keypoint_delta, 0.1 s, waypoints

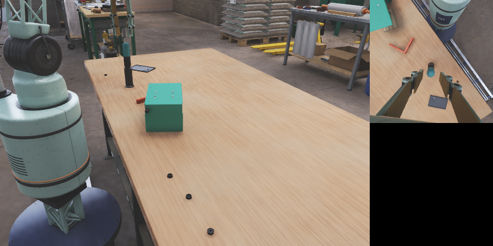R -296 254 1445, 0 100 0, -92 0 39, 58. Base. Camera 538, 0 46 89, 100 0 0

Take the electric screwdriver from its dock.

R501500500502501498493500501 B501500500
